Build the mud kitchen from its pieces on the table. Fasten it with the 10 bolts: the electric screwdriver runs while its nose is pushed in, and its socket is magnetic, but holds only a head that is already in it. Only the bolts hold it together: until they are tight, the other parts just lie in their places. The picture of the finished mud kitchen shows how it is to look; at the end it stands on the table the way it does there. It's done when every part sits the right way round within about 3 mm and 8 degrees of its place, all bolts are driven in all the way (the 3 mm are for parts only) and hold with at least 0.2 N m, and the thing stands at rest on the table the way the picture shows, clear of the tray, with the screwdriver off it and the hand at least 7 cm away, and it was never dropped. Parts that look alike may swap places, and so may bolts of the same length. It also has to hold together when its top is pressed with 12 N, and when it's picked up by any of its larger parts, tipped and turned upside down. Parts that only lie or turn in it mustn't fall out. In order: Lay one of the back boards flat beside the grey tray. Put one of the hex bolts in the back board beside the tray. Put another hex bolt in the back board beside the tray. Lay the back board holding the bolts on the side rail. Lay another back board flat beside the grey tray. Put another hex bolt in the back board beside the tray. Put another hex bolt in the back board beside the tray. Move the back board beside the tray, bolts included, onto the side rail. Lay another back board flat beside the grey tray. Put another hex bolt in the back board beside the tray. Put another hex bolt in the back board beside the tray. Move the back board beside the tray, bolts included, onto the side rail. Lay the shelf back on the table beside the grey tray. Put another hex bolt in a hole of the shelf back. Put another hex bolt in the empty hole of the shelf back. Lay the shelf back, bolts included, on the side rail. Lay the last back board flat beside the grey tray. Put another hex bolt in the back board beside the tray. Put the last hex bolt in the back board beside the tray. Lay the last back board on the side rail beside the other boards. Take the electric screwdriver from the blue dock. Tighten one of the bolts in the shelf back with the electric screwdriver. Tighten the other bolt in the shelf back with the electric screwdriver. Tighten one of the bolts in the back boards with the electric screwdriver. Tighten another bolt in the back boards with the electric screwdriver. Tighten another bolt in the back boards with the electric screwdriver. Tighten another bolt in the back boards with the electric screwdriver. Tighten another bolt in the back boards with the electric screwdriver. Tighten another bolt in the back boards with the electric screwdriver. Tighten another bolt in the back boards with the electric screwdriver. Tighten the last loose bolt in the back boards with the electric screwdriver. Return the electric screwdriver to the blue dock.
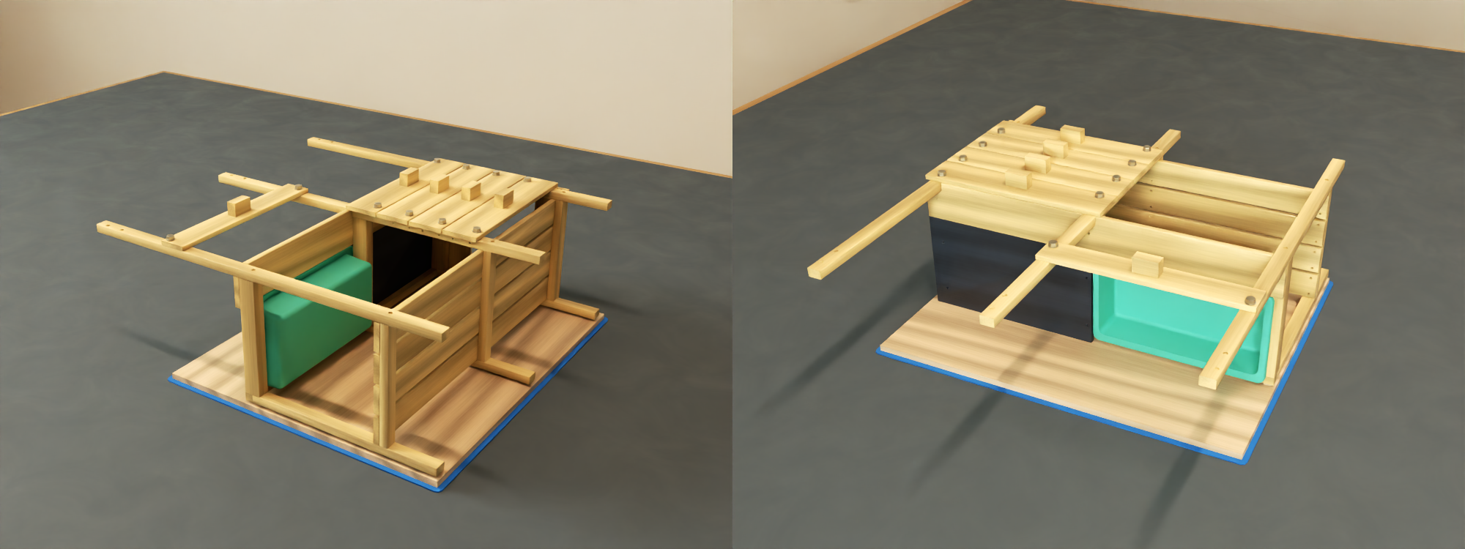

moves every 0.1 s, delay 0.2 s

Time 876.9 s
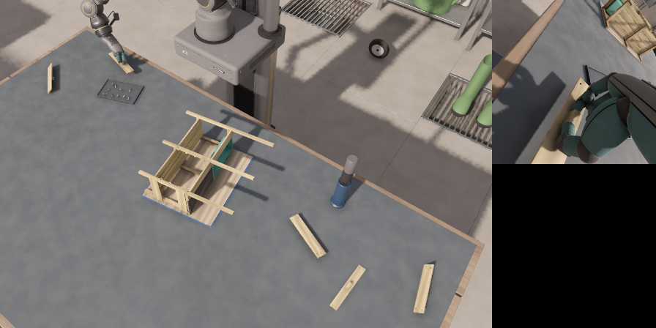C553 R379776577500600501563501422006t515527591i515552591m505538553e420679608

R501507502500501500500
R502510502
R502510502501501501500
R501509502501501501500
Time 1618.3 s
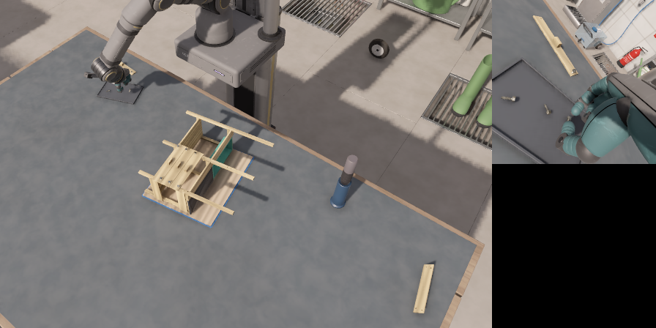C553 R391775539491600502528500596004t515527591i515552592m505536562e439670528

hold
R499500501
R498502501
R496505503
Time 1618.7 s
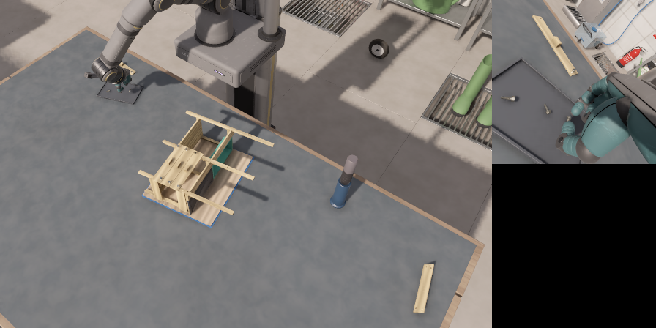C553 R391775539491600502528500596004t515527591i515552592m505536562e439670528

R494508505
R494509506
R495508506
hold
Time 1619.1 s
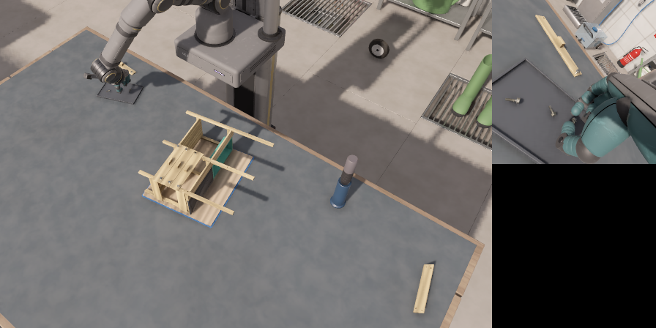C553 R390777540491600502528500596004t515527591i515552592m505536562e438672528

R498502501
hold
hold
hold
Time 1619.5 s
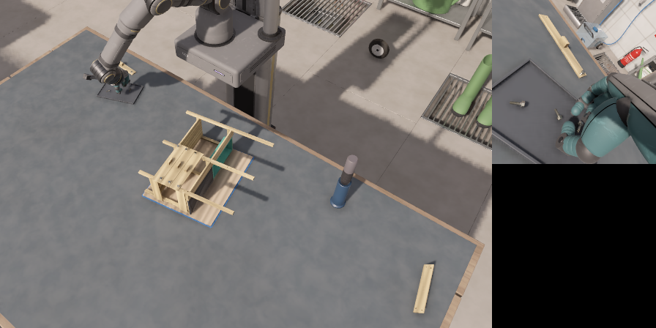C553 R388779541491600502528500596004t515527591i515552592m505536562e437674528

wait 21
R499501502
R497503504
R495505506
R494506506
R494506504
R496507502
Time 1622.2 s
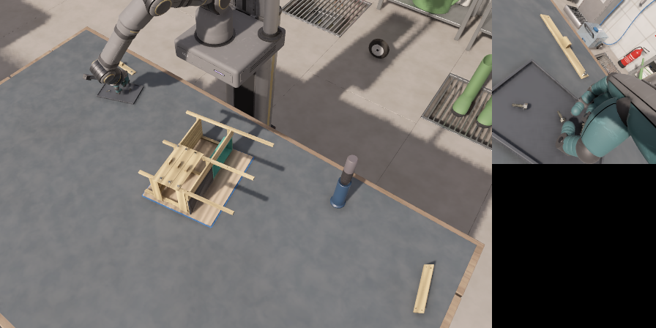C553 R388780542491600502528500596004t515527591i515552592m505536562e436675528

R498506501
R500504500
R500502500
R500502500
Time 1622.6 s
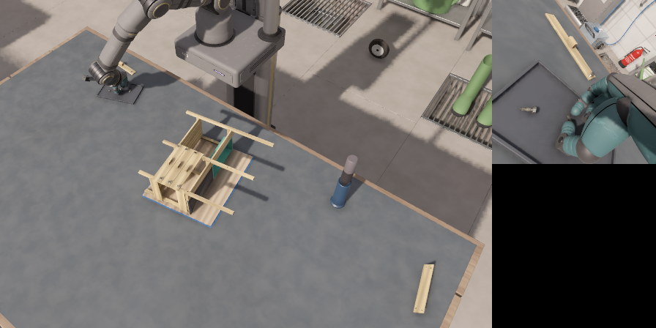C553 R386783543491600502528500596004t515527591i515552592m505536562e434677528

R500502500
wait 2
Ri500501501
hold
R500502500
Rt500501500i500499500
Rt500503499i500497499m500500499
Rt500505498i501495498m500500497
Rt500505498i501495498
Rt500504499m500500497
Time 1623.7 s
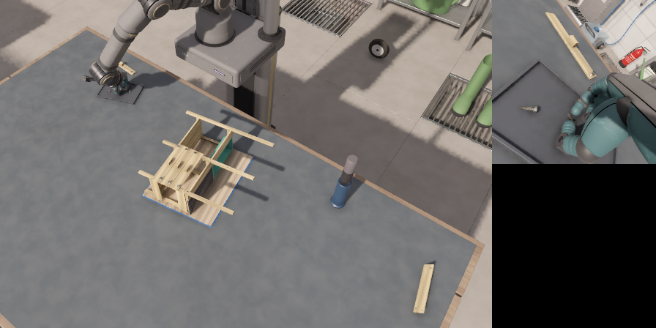C553 R386783543491600502528500596003t515528590i515551591m505536562e434677528

Rt500503500i500498500m500500497
Rt500503500i500498500
Rm500500497
Rt500501501i500499501
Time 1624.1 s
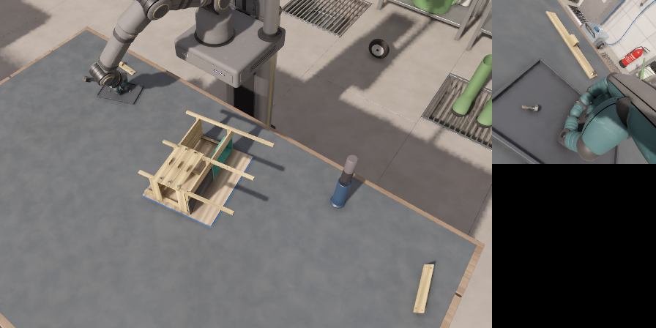C553 R386784543491600502528500596000t515533588i516546589m505536558e434678528

Rt500501500m500501499
hold
R500501500i500498500
Rm500500501
Rt500502500
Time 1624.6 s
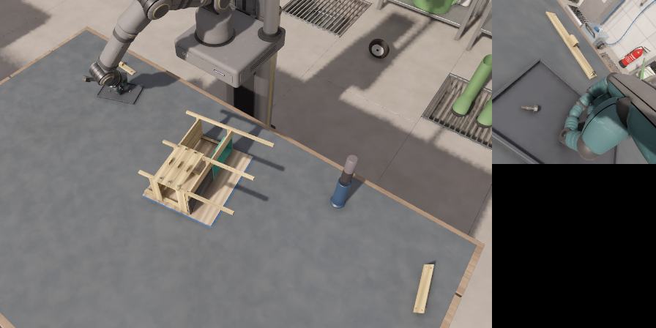C553 R386783543491600502528500596000t515534589i516546590m505537555e434677528

R500500500
R501497500
R501493500m500500499
R500491500t500502499i500497499
R499491500
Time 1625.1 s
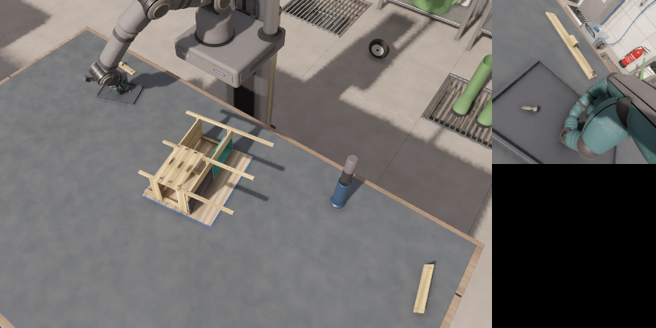C553 R386783543491600502528500596000t515534589i516545591m505537556e434677528

hold
hold
R500499500
hold
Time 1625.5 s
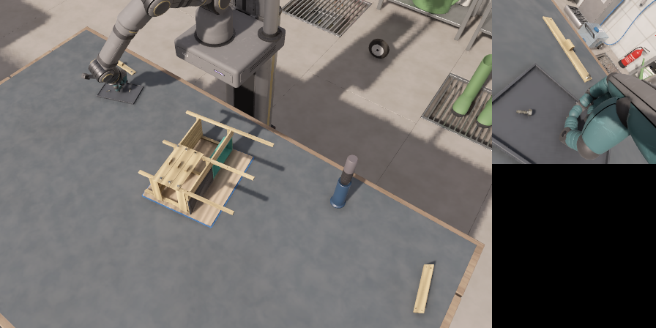C553 R386780543491600502528500596000t515534590i516545591m505537555e435675529

Rt500502499
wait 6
R500500501500499500500
R499499502499497500500
R497499503499493500500
R494497505498487501500
R492496507497483501500
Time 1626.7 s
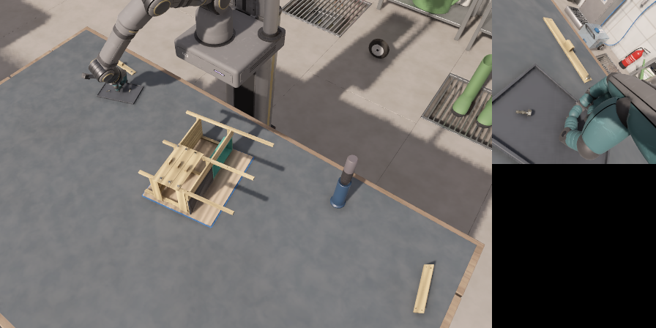C553 R386780543491600502527501596000t515534590i516545591m505537555e435675529

R491495508496480501500
R491496509495480501500
R491496508495480502500
R491497509496480502500e502487509
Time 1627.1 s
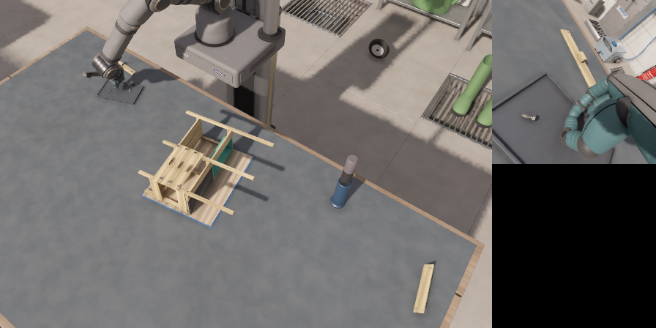C553 R384779545491599497508504600000t515534590i516545591m505537555e437671530

R492497509496479501500
R492498509496479500500
R493499508496479500500
R492499508497479500500
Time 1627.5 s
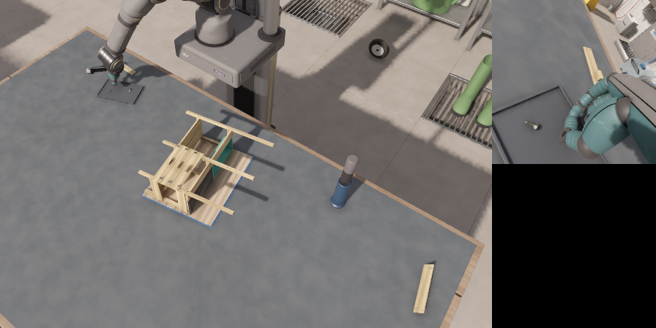C553 R381778548491599488482510598000t515534590i516545591m505537555e438666533

R492499509497480500500t500502500
R492498509497480500500
R492498510497480500500
R492499510497479499500t500502499i501497498
